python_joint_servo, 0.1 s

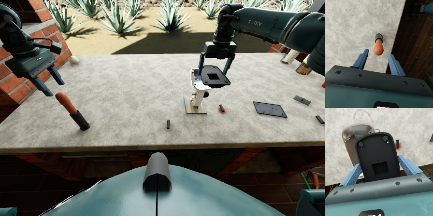R joints 104 26 -108 52 -73 90 26, 607 -246 230, -2 -1 -100, -4 -100 1, 104. L joints 95 62 -81 88 -88 103 -68, 482 380 252, 0 0 -100, -100 9 0, 56. Torso joints 358. Base. Camera 109 -3 526, 68 -2 -73, -3 -100 0
right.servo_j([1.822, 0.457, -1.887, 0.916, -1.270, 1.565, 0.455])
right.gripper.move(0.104)
left.servo_j([1.653, 1.082, -1.410, 1.543, -1.540, 1.806, -1.195])
left.gripper.move(0.056)
torso.move(0.358)
base.move(0.000, 0.000, 0.000)

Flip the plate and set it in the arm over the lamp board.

right.servo_j([1.805, 0.407, -1.882, 0.845, -1.267, 1.570, 0.438])
right.gripper.move(0.094)
